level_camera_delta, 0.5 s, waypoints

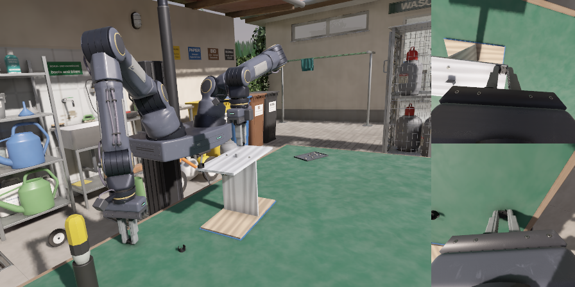R -273 419 707, -1 100 1, -97 -1 24, 19. L 75 223 972, 0 100 0, 50 0 86, 19. Base. Camera 436, -2 23 97, 100 7 0

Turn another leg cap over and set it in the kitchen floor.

R501500499500500500481 L500502500500500500511 B500499500
